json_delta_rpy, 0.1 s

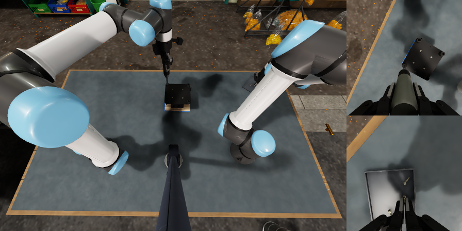R 553 -621 28, 0 0 -100, -70 -71 0, 2. L 467 46 303, 1 -1 -100, -88 -47 0, 36. Camera -99 1 842, 43 0 -90, 1 -100 0

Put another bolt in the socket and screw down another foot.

{"right": {"grip": 0.00}, "left": {"position": {"x": -0.1, "y": 0.1, "z": 2.5}, "grip": 0.31}}
